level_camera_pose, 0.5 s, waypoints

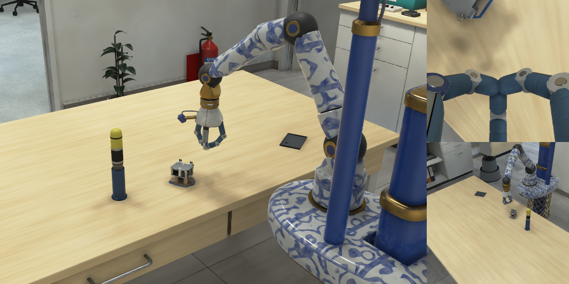R 6 788 1596, -1 100 2, 23 -1 97, 0, tips 0 -7 132, 7 4 132, -7 4 132. Base. Camera 884, 1 43 90, 100 -3 0
R502697649499600502523499597000t500500500i500500500m500500500 B500500500

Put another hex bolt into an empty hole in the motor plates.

R486700628507600493522505597000t500508494i489493491m510493491 B500499500
